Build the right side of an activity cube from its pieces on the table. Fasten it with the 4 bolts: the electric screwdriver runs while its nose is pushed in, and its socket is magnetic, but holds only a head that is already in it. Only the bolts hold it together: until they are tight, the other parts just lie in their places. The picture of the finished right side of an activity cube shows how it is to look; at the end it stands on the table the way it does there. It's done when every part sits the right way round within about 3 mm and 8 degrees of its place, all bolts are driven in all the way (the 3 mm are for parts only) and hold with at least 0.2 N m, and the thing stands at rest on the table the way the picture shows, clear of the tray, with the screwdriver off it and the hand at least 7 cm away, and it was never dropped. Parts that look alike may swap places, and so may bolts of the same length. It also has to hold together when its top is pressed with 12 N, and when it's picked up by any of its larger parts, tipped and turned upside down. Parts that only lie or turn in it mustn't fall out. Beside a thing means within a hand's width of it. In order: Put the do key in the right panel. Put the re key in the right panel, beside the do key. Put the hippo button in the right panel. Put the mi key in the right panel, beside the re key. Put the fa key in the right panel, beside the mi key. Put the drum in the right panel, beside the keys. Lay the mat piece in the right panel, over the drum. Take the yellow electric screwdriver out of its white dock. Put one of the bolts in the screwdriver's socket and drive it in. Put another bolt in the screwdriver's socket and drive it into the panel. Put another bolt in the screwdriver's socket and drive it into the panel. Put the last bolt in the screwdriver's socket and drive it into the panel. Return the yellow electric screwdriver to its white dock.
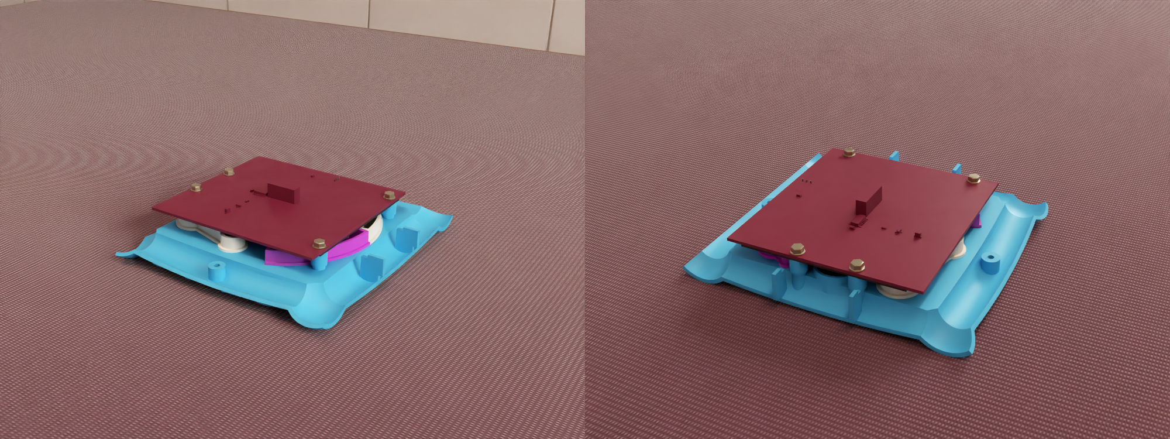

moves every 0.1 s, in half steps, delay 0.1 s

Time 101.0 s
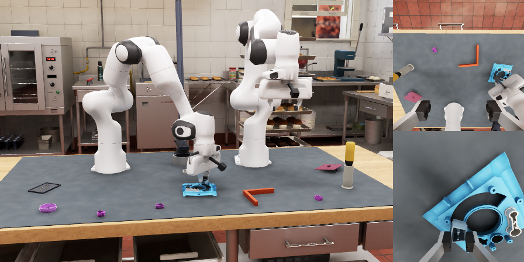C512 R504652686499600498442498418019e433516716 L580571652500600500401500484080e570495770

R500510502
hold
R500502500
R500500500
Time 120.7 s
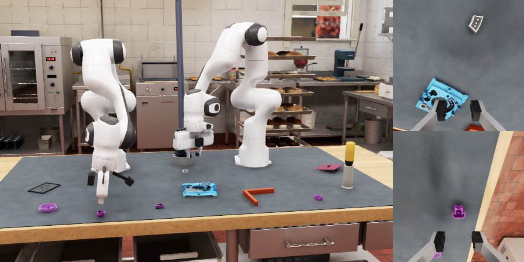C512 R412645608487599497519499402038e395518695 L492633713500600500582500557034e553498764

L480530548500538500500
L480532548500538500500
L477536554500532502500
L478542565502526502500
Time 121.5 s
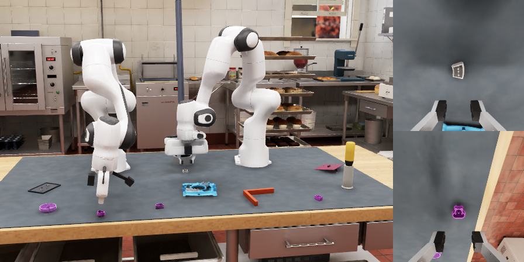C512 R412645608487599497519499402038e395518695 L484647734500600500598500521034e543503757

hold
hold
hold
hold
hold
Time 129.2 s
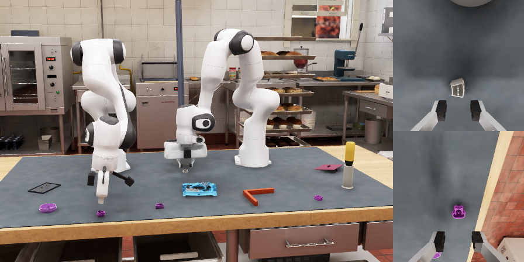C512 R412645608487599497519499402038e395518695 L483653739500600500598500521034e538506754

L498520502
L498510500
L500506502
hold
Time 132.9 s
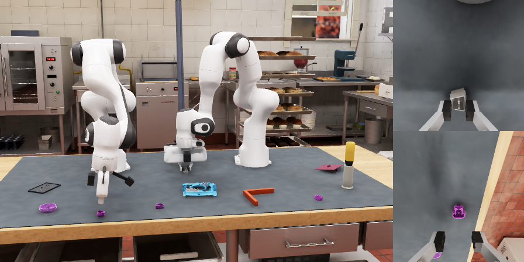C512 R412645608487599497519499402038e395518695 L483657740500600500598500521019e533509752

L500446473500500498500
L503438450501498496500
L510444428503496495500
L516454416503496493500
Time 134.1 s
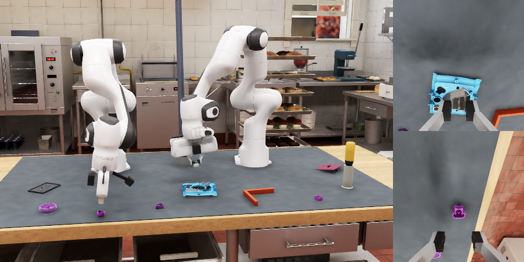C512 R412645608487599497519499402038e395518695 L497637695510599504596489526019e551503750

L549540438501496494500
L538552452499498494500
L523550474
L511540487
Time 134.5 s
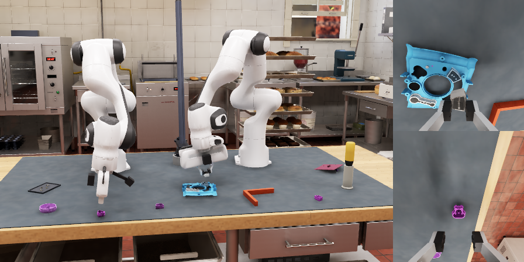C512 R412645608487599497519499402038e395518695 L507644681514599505595485528019e551508740

L502522498
L500508500500500500500
hold
hold
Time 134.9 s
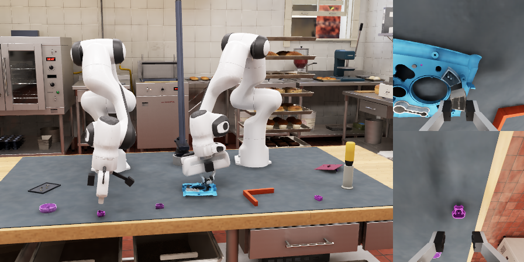C512 R412645608487599497519499402038e395518695 L509650680515599504595485528019e549511736

hold
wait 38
L500502502
L500508502
L500510502
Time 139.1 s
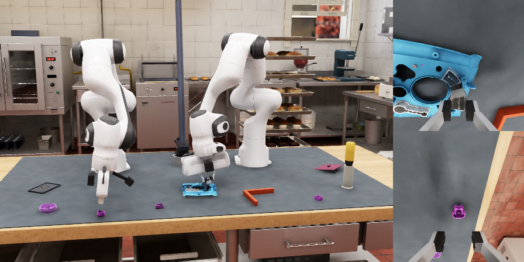C512 R412645608487599497519499402038e395518695 L509650680515599505595485529019e549511736

L500510500
L500510500
L500510502500498500500
L500508500
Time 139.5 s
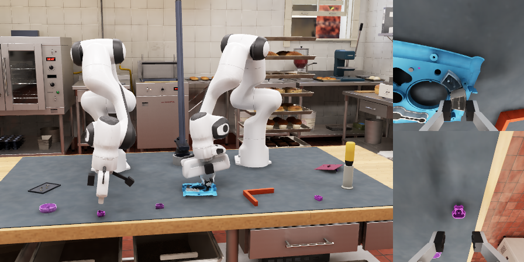C512 R412645608487599497519499402038e395518695 L509652680515599505594485529019e549512734

L500508500
L500508500
hold
hold
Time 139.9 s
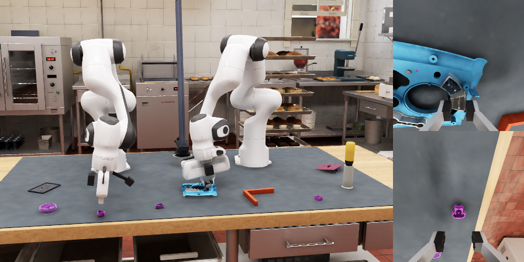C512 R412645608487599497519499402038e395518695 L509654680515599505594485529019e548513733

hold
L498500498
hold
L498500500499500504500
L500500500496500511500
L502502500495500515500
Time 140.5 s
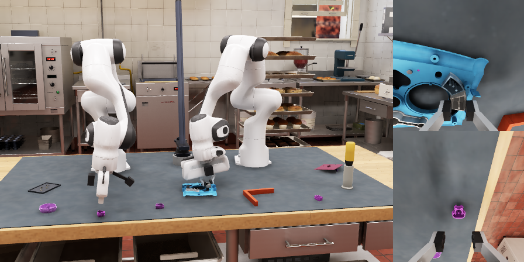C512 R412645608487599497519499402038e395518695 L508654680514599504594486529019e548513733

L502504500494500518500
L500506502495498515500
L501506504498494509500
L500506502499494504500
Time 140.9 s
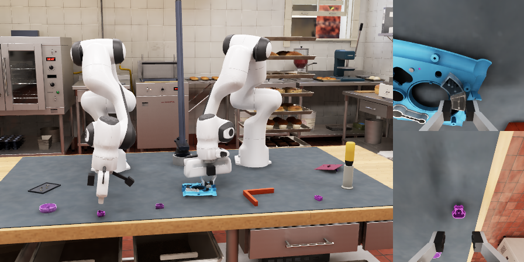C512 R412645608487599497519499402038e395518695 L509655680502600500595498530019e551513732

L502506500
L502508502
L500500500
hold
L500500500
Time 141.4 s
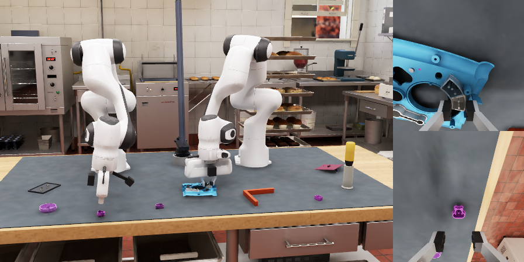C512 R412645608487599497519499402038e395518695 L509655680500600500594500533019e552513732

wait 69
R500504500 L500500500500500500514
R498518498 L500500500500500500504
R496534499 L498498500
R494544499
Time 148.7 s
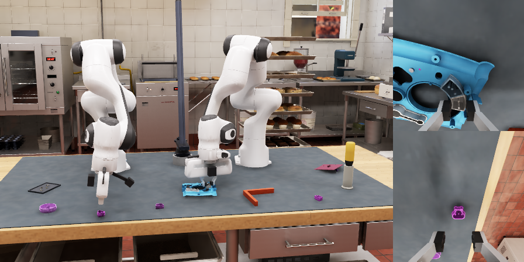C512 R412647608487599497519499402038e395519694 L509655680500600500595500533028e552513732

R496542499500500498500
R496534499
R497522497500500500500 L500498498
R500512498 L500494498
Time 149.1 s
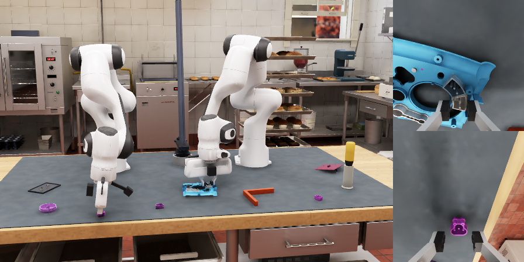C512 R411655608488599497519499402038e395524690 L509655680500600500595500533023e552513732

R500506500500500500462 L500488500
L500472502
L510456498
L534444488
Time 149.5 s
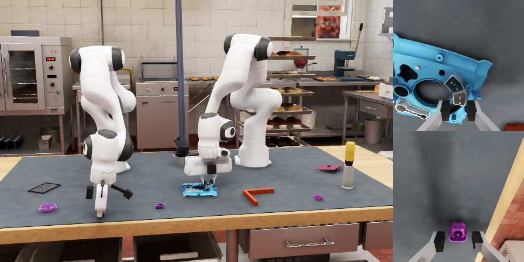C512 R410657608488599497519500402036e395525689 L509652680500600500595500533023e553511734

L564446483500498500504
L586454481
L596466480
L600478479
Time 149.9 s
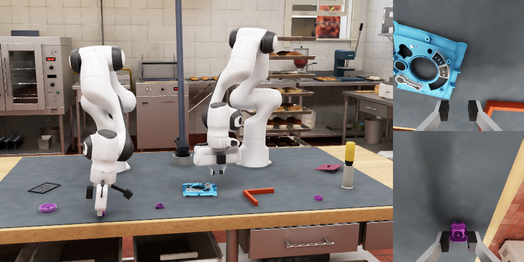C512 R410657608488599497519500402025e395525689 L520641677500600499594500533027e560505743

L602484479502498498503
L603488475
L604488472
L607492474500498500500
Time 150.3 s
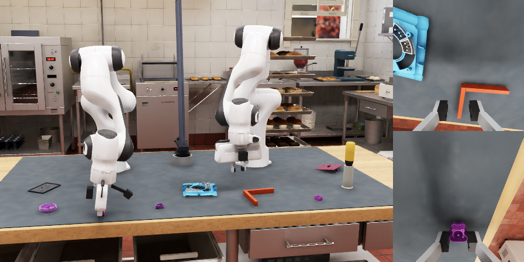C512 R410657608488599497519500402025e395525689 L542637672500600500594500534030e566502747

L607492474500496498500
L607496474
L606498472
L607504474
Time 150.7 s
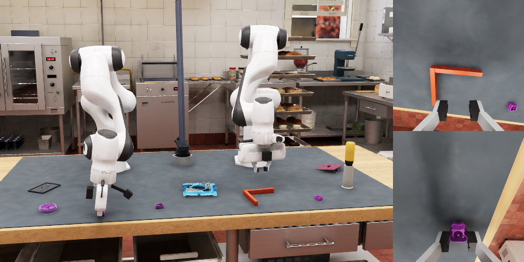C512 R410657608488599497519500402025e395525689 L565635666501600500594500535030e572502747

L605506474500498500504
L605510474
L607512474500496498500
L605514474
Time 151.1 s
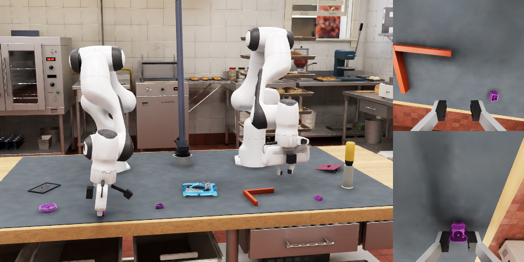C512 R410657608488599497519500402025e395525689 L588637661500600500593500535034e579505743

L601516475e531524473
L594524479
L580530484
L557532489500498498500
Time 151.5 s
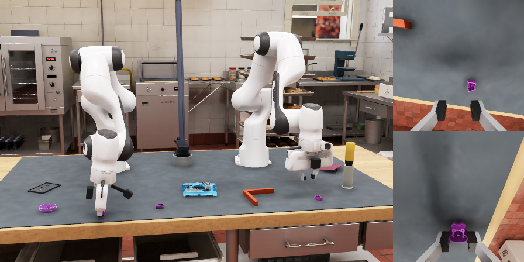C512 R410657608488599497519500402025e395525689 L610640655501600500593499537034e587510737

L529528493
L509516496
hold
L500498498
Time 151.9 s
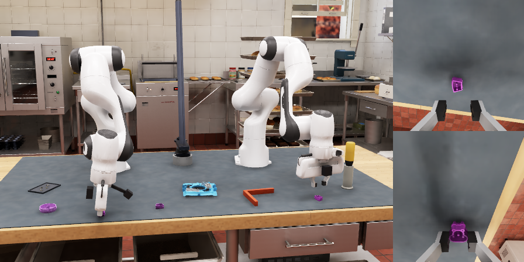C512 R411657608488599497519500402025e395525689 L618646654501600500593499537034e591514732

hold
hold
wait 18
R502488500
R506468501
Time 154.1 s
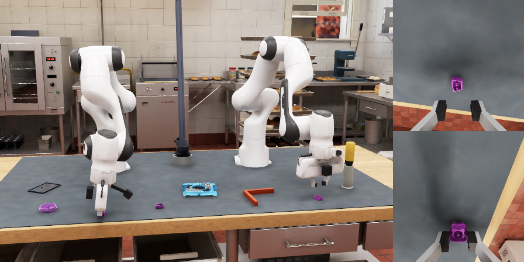C512 R410657608488599497519500402025e395525689 L618646654502600500593499537034e591514732

R525452502498506500500
R549448509498516498500
R567456514498526498500
R563468516496532499500 L500500500
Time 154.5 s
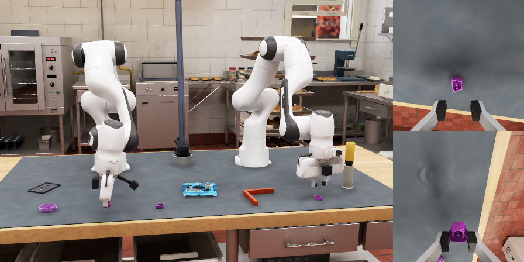C512 R418647609488599496511498401025e397520693 L618646654502600500593499537034e591514732

R560480519495536497500
R556482522495536497500
R555484524495536497500
R553484525495536497500
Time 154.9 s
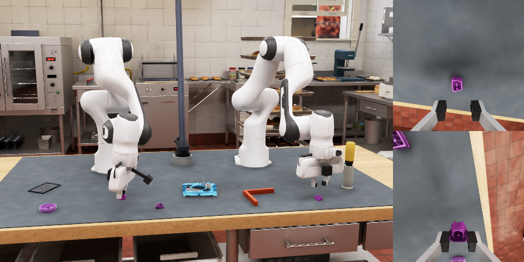C512 R431642613489599496483494402025e402517697 L618646654502600500593499537034e591514732

R551488527497536497500
R552488531495534497500
R555488535495534497500
R555490537495536497500
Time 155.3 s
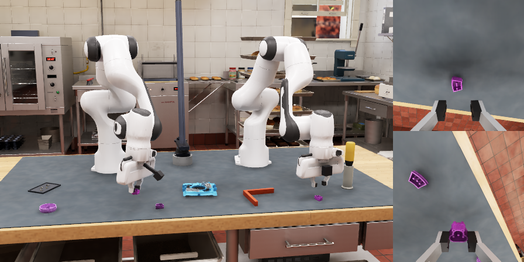C512 R442640619490599495457491410025e407514702 L618646654502600500593499537034e591514732

R553492535497536497500
R551496536497536497500
R550496538495536497500
R550494540495536495500
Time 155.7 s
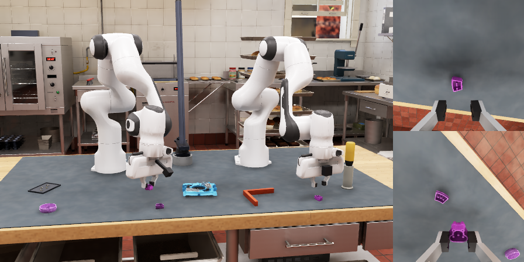C512 R453638627491599495433490426025e412512706 L618646654502600500593499537034e591514732

R549494542497536495500
R545496543497536497500
R545496545497536497500
R544496548497536497500
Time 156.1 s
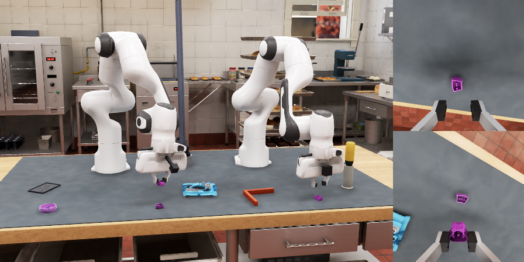C512 R464637636492599493415490448025e416510711 L618646654502600500593499537034e591514732

R542498548497536497500
R537498547497536495500
R536500549497536495500
R536502551497536495500
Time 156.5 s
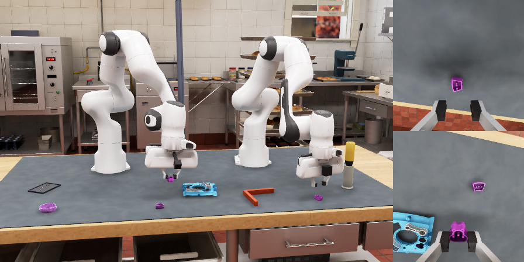C512 R472636646494600493404492474025e419509716 L618646654502600500593499537034e591514732

R535504554497536497500
R530502553497536497500
R531502555497536497500
R531506556497536495500
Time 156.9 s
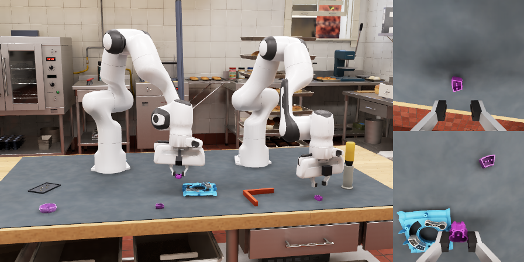C512 R479637658494599492400495503025e421507720 L618646654502600500593499537034e591514732

R530510559499536494500
R525512556499536494500
R521514555499536496500
R519518555497536497500
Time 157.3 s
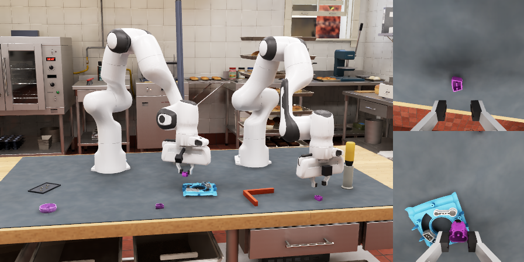C512 R485639670496600491405499531025e424507725 L618646654502600500593499537034e591514732

R515526558497532497500
R511538559499528494500
R507544550499520496500
R503542532
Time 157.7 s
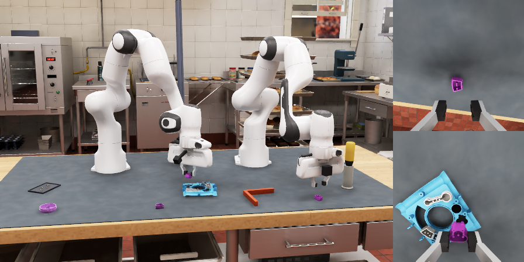C512 R488646682497599490415502552025e428508728 L618646654502600500593499537034e591514732

R501528514
R499512504
hold
R500500500500502500500
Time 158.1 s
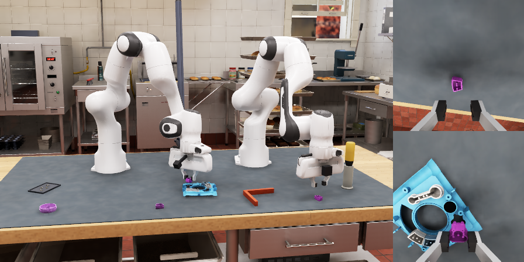C512 R489650685497599490416503553025e433510728 L618646654502600500593499537034e591514732

hold
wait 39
R500502500
R502506500
R502510500
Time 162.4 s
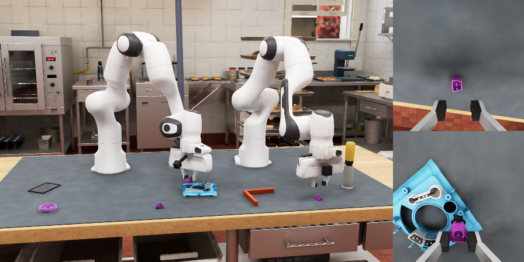C512 R489651685497599490416503554025e433510728 L618646654502600500593499537034e591514732

R502512500
R500512500
R498512498
R500510498
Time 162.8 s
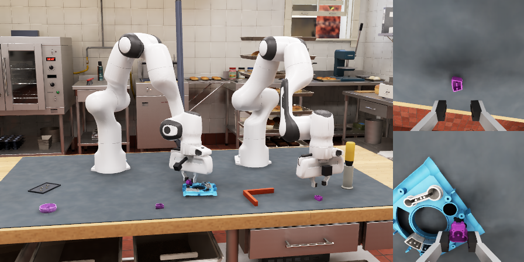C512 R489653685496599490416502554025e434512727 L618646654502600500593499537034e591514732

R500506500
R500504502502500498500
R500504502505500497500
R500504500509500494500
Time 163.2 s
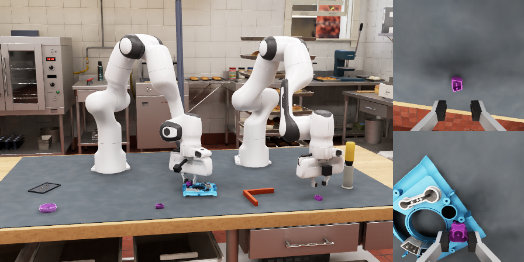C512 R489655685497599490416503554025e435513726 L618646654502600500593499537034e591514732

R500502500513500493500
R500502500513500493500
R500506498
R500510498
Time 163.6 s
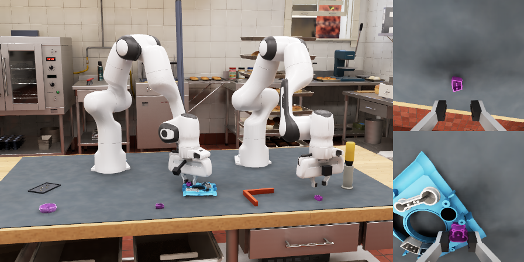C512 R489655685502600498416502554025e432513721 L618646654502600500593499537034e591514732

R500508498
R500500500
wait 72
R500500500500500500515 L500504500
R500500500500500500506 L500516500
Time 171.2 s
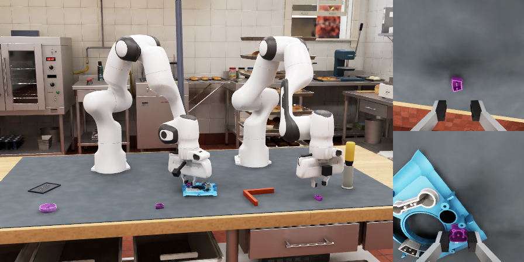C512 R489656685502600499416502554025e433514720 L618646654502600500593499537034e591514732

L498532500500500502500
R500498500 L498542500
L500540500500500502500
L498532500
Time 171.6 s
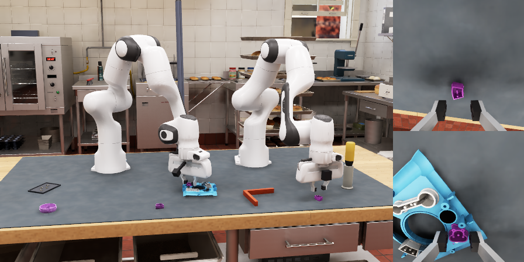C512 R489656685502600499416502554031e433514720 L618652654501600500593499537034e593517729

L498524500
R502496500 L498514498
R502488500 L500506500500500500466
R500472498
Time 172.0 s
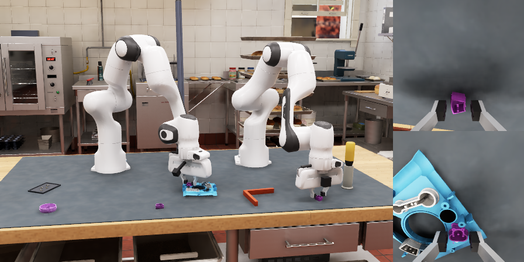C512 R489656685502600499416502554031e432513720 L617657654500600500593500537034e594521726

R497460497500498500500 L500500500
R495452487500486500500
R489454480500474500500
R486464474500466500500
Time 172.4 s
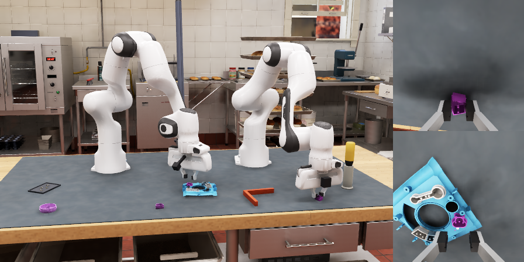C512 R489648684502600499414503551031e427509723 L617657654500600500593500537020e594521726

R488474476500464502500
R488482472498464502500
R487484470498462500500
R485486469500464500500
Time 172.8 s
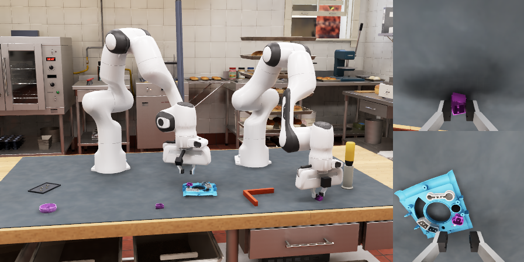C512 R486642678502600499403502526031e422506723 L617657654500600500593500537020e594521726

R485488471500464500500
R485490469498464502500
R485490469498464502500
R485492469500464500500
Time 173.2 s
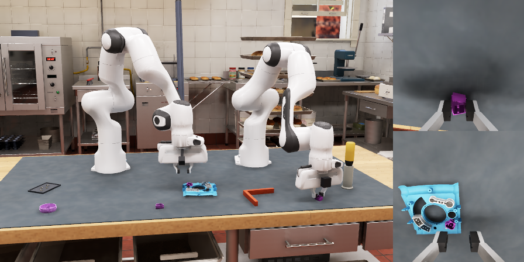C512 R483639672502600499400502498031e418506722 L617657654500600500593500537020e594521726

R485496469500464500500
R484496467500464500500
R485494469498464500500
R483494469498464502500
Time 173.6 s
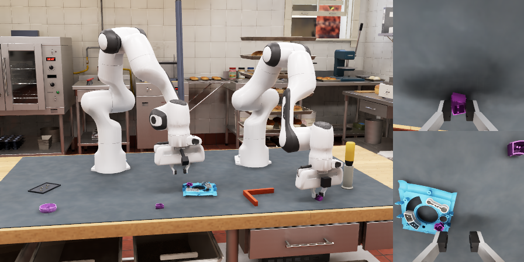C512 R479638665502600499405502470031e416506719 L617657654500600500593500537020e594521726

R485498469500464502500
R484498467500464500500
R484496467500464500500
R485498469498464500500
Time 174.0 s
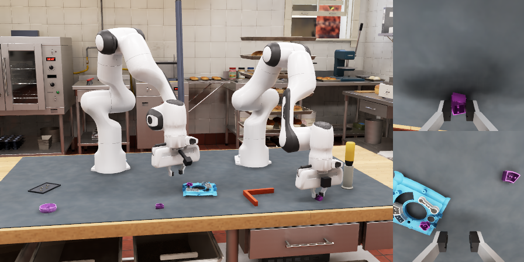C512 R476637658501600499417501444031e414506716 L617657654500600500593500537019e594521726

R485500469498464500503
R485500469500464500500
R483500469500464500500
R483502469500464500500
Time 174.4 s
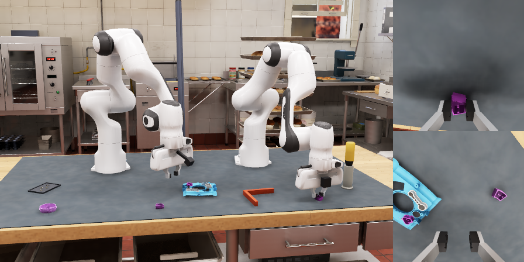C512 R472637651501600499436500423032e412508713 L617657654500600500593500537019e594521726

R485502469500464502500
R485504469500464502500
R487502468498464500500
R483504469498464500500
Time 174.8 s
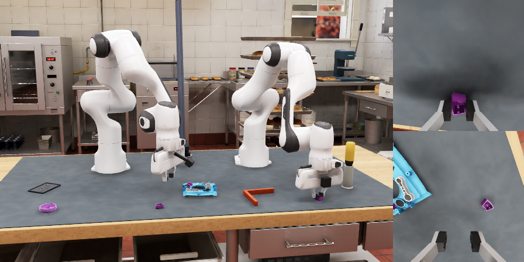C512 R469637644501600500460500408034e410509709 L617657654500600500593500537019e594521726

R485504469500464500500
R485508469500464500500
R487510468500464500500
R485512471500464500500
